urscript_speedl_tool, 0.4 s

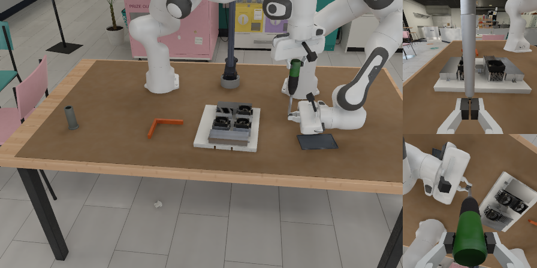R 333 601 1260, 1 100 -1, -95 0 -31, 37. L 342 834 1262, -99 1 14, 14 0 99, 2. Camera 939, -2 59 81, 100 3 0

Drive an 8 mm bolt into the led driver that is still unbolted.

speedl(in_tool([0.000, 0.000, 0.015, 0.00, 0.00, 0.00]), a=5) # right
rq_move(255) # right
speedl(in_tool([0.000, 0.000, 0.000, 0.00, 0.00, 0.00]), a=5) # left
rq_move(242) # left
